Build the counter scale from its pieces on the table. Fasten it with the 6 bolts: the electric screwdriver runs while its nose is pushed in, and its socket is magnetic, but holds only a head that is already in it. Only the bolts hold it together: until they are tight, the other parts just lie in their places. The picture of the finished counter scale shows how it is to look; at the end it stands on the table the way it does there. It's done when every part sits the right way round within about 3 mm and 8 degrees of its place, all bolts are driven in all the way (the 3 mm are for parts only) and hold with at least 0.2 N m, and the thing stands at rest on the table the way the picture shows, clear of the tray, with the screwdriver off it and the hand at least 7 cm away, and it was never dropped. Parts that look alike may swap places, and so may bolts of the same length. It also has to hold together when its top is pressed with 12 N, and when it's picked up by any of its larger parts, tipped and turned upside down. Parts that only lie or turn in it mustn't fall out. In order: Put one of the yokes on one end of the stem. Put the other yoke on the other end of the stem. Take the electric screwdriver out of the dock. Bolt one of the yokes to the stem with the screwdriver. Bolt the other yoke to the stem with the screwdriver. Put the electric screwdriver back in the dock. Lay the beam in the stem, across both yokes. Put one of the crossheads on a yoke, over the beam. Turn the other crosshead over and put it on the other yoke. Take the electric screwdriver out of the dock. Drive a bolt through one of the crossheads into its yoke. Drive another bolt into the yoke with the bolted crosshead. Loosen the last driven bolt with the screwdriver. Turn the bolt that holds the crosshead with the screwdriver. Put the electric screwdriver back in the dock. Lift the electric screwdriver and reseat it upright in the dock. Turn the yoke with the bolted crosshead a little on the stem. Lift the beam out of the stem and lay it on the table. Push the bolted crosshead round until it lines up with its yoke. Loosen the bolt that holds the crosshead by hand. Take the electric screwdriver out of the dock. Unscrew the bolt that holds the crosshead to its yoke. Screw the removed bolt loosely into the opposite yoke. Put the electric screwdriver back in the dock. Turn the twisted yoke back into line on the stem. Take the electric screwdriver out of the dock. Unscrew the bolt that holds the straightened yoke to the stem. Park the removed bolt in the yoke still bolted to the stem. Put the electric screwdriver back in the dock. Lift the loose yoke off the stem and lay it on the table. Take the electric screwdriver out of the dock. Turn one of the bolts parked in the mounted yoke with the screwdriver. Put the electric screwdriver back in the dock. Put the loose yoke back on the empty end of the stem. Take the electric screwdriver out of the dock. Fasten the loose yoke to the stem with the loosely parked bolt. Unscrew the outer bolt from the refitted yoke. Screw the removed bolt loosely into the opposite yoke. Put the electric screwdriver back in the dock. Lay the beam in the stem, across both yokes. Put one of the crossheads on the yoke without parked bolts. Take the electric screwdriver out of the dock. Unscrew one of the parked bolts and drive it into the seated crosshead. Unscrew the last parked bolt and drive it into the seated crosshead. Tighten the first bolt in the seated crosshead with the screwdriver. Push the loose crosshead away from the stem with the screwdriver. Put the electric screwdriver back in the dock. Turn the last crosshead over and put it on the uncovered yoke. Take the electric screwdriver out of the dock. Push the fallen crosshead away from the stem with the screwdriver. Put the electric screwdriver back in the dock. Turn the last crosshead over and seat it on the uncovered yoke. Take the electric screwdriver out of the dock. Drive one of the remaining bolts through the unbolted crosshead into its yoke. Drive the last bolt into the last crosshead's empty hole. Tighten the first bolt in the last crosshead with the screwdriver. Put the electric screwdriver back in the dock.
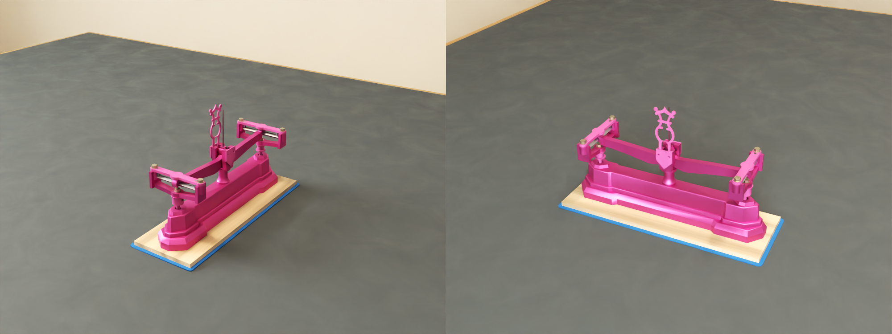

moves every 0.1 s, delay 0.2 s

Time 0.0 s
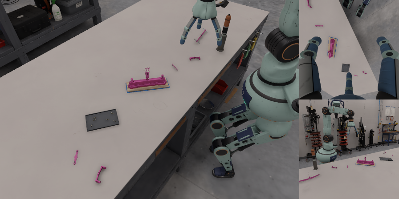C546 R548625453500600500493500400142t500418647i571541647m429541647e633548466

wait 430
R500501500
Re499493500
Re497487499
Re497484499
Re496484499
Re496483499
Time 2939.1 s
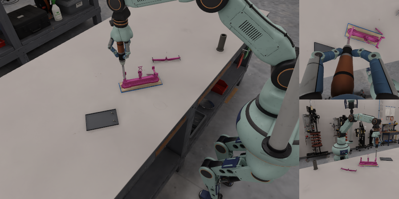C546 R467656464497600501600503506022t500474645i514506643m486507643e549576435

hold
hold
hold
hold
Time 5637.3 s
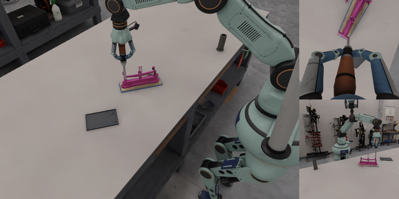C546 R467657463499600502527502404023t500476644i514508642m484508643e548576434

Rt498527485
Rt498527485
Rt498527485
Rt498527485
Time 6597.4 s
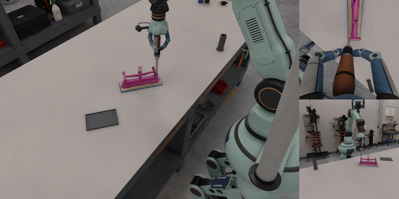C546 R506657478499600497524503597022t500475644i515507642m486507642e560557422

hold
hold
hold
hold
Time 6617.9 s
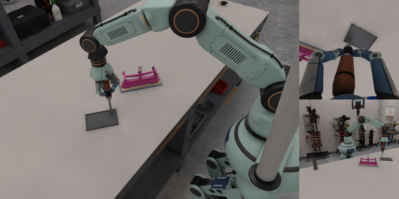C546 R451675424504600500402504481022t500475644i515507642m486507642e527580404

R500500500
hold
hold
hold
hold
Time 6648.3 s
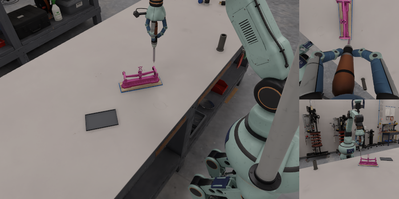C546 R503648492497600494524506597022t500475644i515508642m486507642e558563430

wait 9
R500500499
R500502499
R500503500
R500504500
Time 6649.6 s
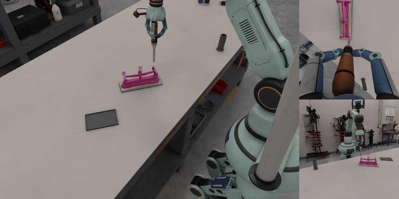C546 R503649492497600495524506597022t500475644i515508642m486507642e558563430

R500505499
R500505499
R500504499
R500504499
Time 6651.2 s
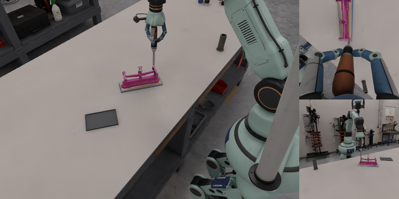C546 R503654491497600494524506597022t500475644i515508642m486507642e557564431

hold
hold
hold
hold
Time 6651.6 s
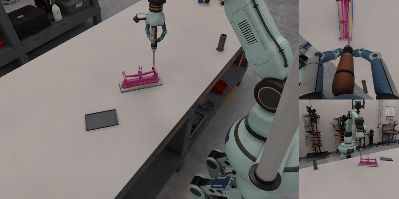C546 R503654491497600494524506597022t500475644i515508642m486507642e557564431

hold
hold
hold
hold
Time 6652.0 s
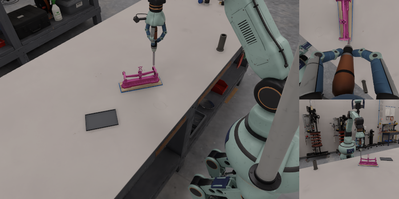C546 R503654491497600494524506597022t500475644i515508642m486507642e557564431

hold
hold
hold
hold
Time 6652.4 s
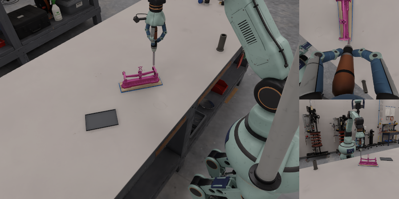C546 R503654491497600494524506597022t500475644i515508642m486507642e557564431

hold
hold
hold
hold
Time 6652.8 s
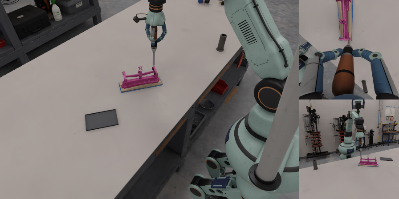C546 R503654491497600494524506597022t500475644i515508642m486507642e557564431

hold
Rt500529484
hold
R501499500
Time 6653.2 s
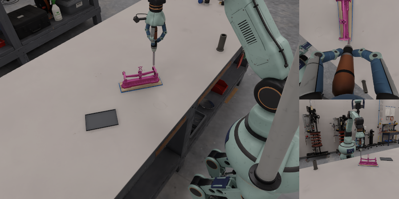C546 R503654491497600494524506597022t500475644i515508642m486507642e557564431

R501497500
R500497501
R500498503
hold
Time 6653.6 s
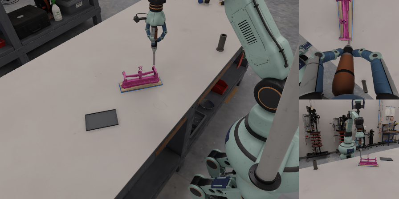C546 R503653491497600494524506597022t500475644i515508642m486507642e557564431

R500501501
R500501500
R500501500
R500502500
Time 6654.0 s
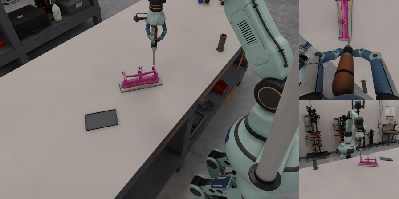C546 R503654492497600494524506597022t500475644i515508642m486507642e557565431

R500499500t500528484
hold
Rt500529484
hold
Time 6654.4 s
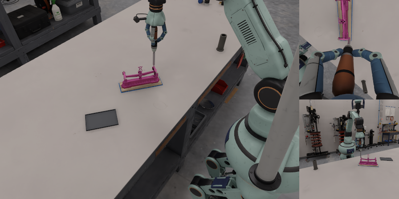C546 R503654492497600494524506597022t500475644i515508642m486507642e557565431

hold
hold
hold
hold
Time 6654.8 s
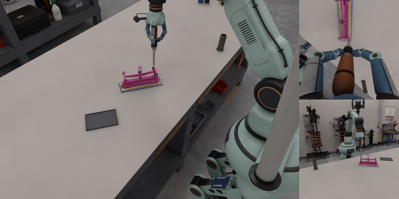C546 R503654492497600494524506597022t500475644i515508642m486507642e557565431

hold
hold
hold
hold
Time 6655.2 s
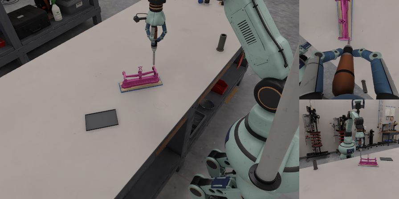C546 R503654492497600494524506597022t500475644i515508642m486507642e557565431

hold
hold
hold
hold
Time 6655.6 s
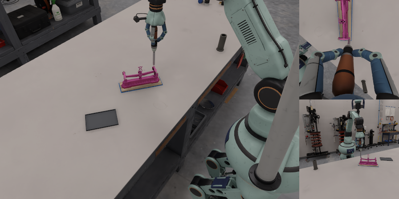C546 R503654492497600494524506597022t500475644i515508642m486507642e557565431

hold
hold
hold
hold
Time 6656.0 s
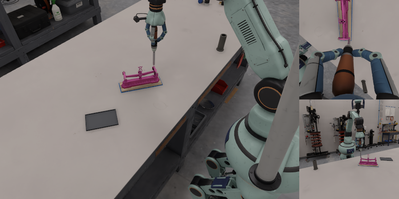C546 R503654492497600494524506597022t500475644i515508642m486507642e557565431

hold
hold
hold
hold
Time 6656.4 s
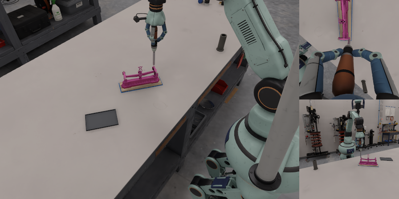C546 R503654492497600494524506597022t500475644i515508642m486507642e557565431

hold
hold
R500498500
R500497500
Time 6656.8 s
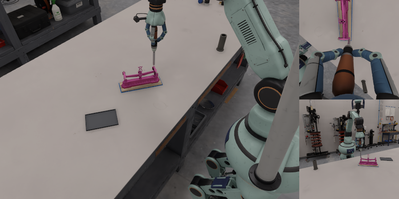C546 R503654492497600494524506597022t500475644i515508642m486507642e557565431

hold
hold
R500500500
R500501500
R500502500
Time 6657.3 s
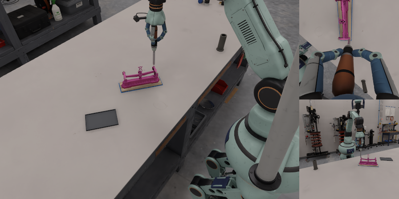C546 R503654492497600495524506597022t500475644i515508642m486507642e557565431

R500502500
R500499500t500528484
hold
Rt500529484
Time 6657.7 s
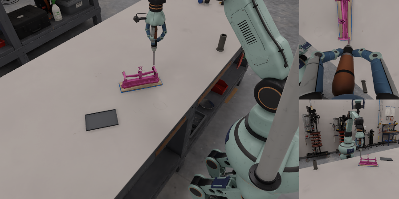C546 R503654492497600495524506597022t500475644i515508642m486507642e557565431

hold
hold
hold
hold
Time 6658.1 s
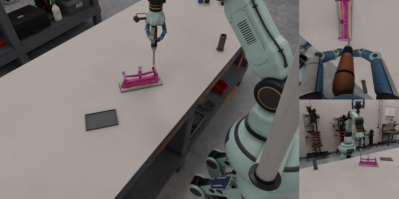C546 R503654492497600494524506597022t500475644i515508642m486507642e557565431

hold
hold
hold
hold
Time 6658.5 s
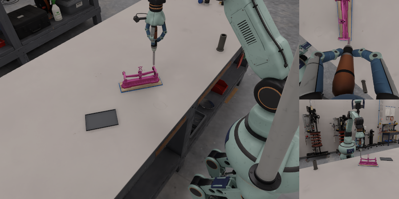C546 R503654492497600494524506597022t500475644i515508642m486507642e557565431

hold
hold
hold
hold
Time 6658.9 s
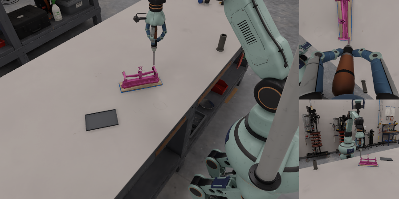C546 R503654492497600494524506597022t500475644i515508642m486507642e557565431

hold
hold
hold
hold
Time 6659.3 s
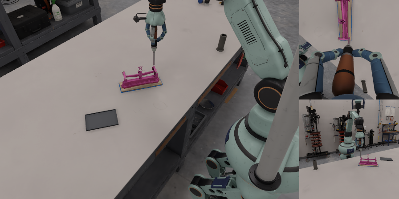C546 R503654492497600494524506597022t500475644i515508642m486507642e557565431

hold
hold
hold
hold
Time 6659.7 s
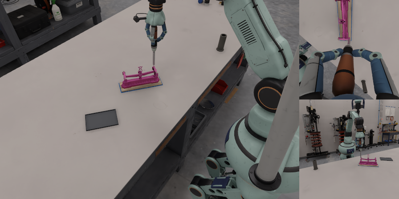C546 R503654492497600494524506597022t500475644i515508642m486507642e557565431

hold
hold
hold
R500498500
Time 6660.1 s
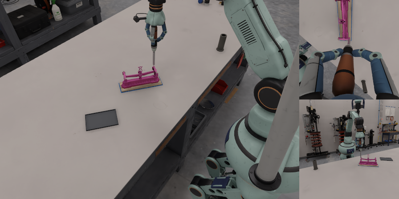C546 R503654492497600494524506597022t500475644i515508642m486507642e557565431

R500497500
R500497499
hold
R500500499
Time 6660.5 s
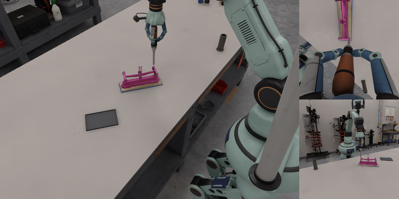C546 R503654492497600495524506597022t500475644i515508642m486507642e557565431

R500501499
R500502499
R500502499
R500502500
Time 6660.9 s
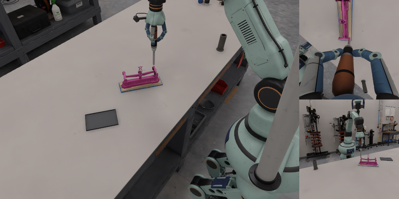C546 R503654492497600495524506597022t500475644i515508642m486507642e557565431

R500502500
hold
R501501500
R500502500
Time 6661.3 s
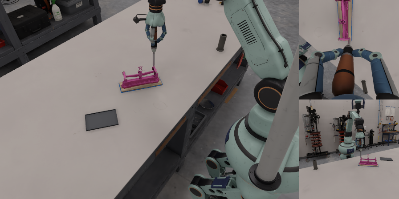C546 R502655492497600495524506597022t500475644i515508642m486507642e557565431

R500502500
R500499500t500528484
hold
hold
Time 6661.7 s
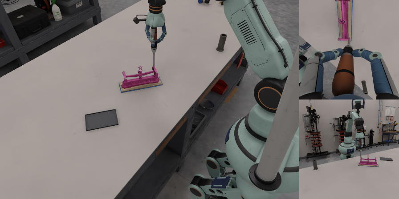C546 R503656492497600494524506597022t500475644i515508642m486507642e557565431

hold
hold
hold
hold
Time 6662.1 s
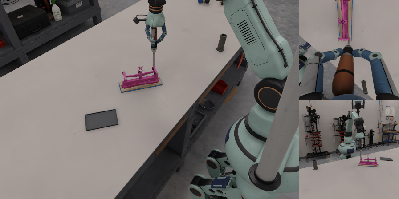C546 R503656492497600494524506597022t500475644i515507642m486507642e557565431

hold
hold
hold
hold
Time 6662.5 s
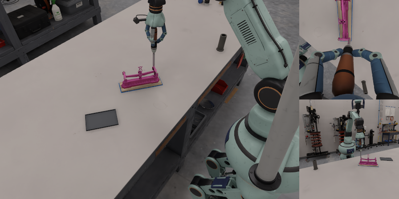C546 R503656492497600494524506597022t500475644i515507642m486507642e557565431

hold
hold
hold
hold
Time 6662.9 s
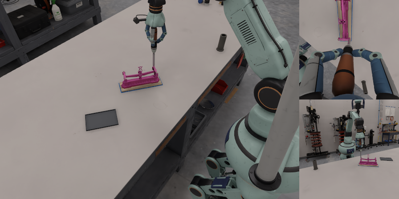C546 R503656492497600495524506597022t500475644i515507642m486507642e557565431

hold
hold
hold
Rm519482484
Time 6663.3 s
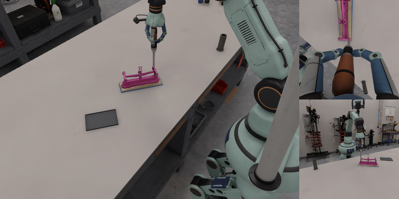C546 R503656492497600495524506597022t500475644i515507642m486507642e557565431

hold
hold
hold
hold
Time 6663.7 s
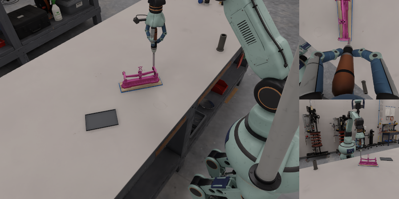C546 R503656492497600494524506597022t500475644i515507642m486507642e557565431

hold
hold
hold
R500498500
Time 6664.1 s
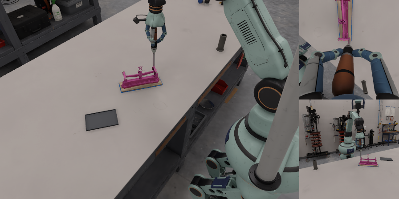C546 R503656492497600494524506597022t500475644i515507642m486507642e557565431

R500497500
Rm520483484
hold
R499500500
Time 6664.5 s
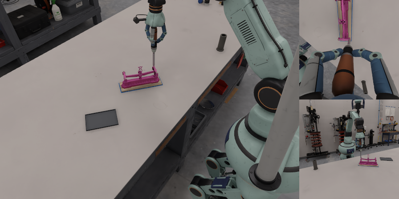C546 R502655492497600495524506597022t500475644i515507642m486507642e557565431

R499501500
R500502500
R500502500
R500499500
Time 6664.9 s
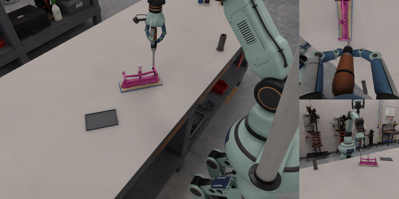C546 R502656492497600494524506597022t500475644i515507642m486507642e557565431

hold
hold
hold
hold
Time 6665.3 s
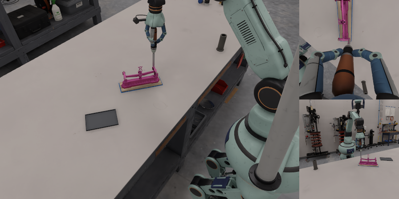C546 R502656492497600494524506597022t500475644i515507642m486507642e557565431

hold
hold
hold
hold
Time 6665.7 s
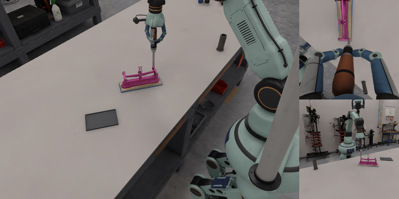C546 R502656492497600494524506597022t500475644i515507642m486507642e557565431

hold
hold
hold
hold
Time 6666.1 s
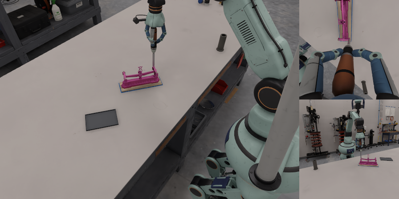C546 R502656492497600494524506597022t500475644i515507642m486507642e557565431

hold
hold
hold
hold
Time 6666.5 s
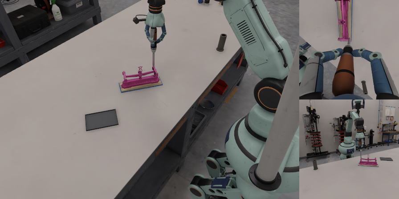C546 R502656492497600494524506597022t500475644i515508642m486507642e557565431

hold
hold
hold
hold
